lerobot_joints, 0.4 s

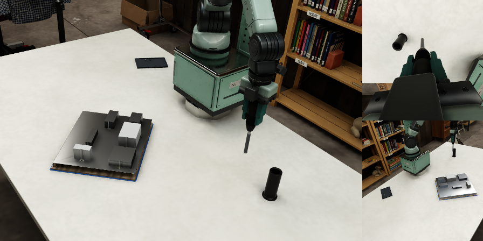R joints -56 31 10 102 -6 47 58, 216 401 1019, 0 0 -100, 19 -98 0, 33. Camera 1040 1032 1687, -54 -62 -57, -78 62 7
{"j1.pos": -55.8, "j2.pos": 30.9, "j3.pos": 10.0, "j4.pos": 102.4, "j5.pos": -6.2, "j6.pos": 47.2, "j7.pos": 58.1, "grip.pos": 35}

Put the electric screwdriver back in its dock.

{"j1.pos": -63.4, "j2.pos": 38.5, "j3.pos": 10.1, "j4.pos": 86.5, "j5.pos": -6.9, "j6.pos": 55.6, "j7.pos": 64.2, "grip.pos": 0}
